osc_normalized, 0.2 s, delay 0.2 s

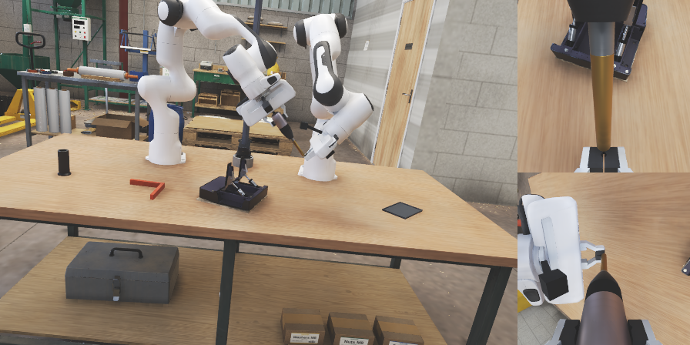R 450 121 314, 1 66 -75, -2 -75 -66, 37. L 450 242 192, -1 -64 -77, -100 2 0, 1. Camera 1781 46 527, -95 2 -30, -1 99 10

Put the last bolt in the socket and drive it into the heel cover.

[-0.004, -0.006, 0.005, 0.000, 0.000, 0.000, 0.33, 0.002, 0.000, 0.003, 0.000, 0.000, 0.000, 1.00]
